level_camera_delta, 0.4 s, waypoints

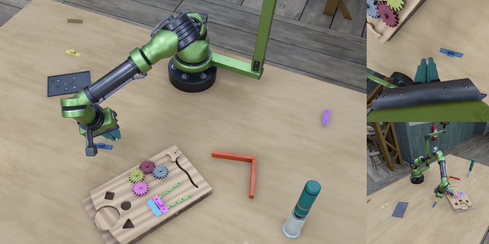R -200 919 697, 29 91 30, -93 34 -14, 6. Camera 993, 0 78 63, 100 0 0

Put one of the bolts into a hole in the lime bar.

R560497389455470508494
